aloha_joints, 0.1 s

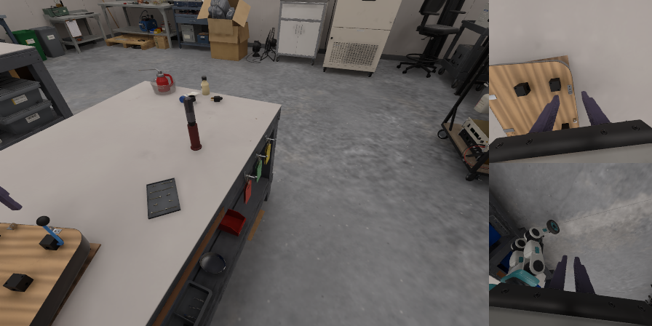R joints 40 111 -61 67 113 -110 1, 110 -660 212, -36 34 -87, -68 -73 0, 18. L joints 86 71 -92 52 102 -89 67, 443 597 114, -1 -18 -98, 100 -6 0, 56. Torso joints 336. Base. Camera 154 3 553, 76 2 -66, 3 -100 0
[1.508, 1.239, -1.599, 0.910, 1.776, -1.558, 1.177, 0.44, 0.702, 1.945, -1.060, 1.173, 1.974, -1.920, 0.025, 0.14, 0.336, 0.000, 0.000, 0.000]

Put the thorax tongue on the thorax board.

[1.515, 1.240, -1.596, 0.912, 1.773, -1.565, 1.179, 0.44, 0.702, 1.945, -1.060, 1.173, 1.974, -1.920, 0.025, 0.14, 0.336, 0.000, 0.000, 0.000]
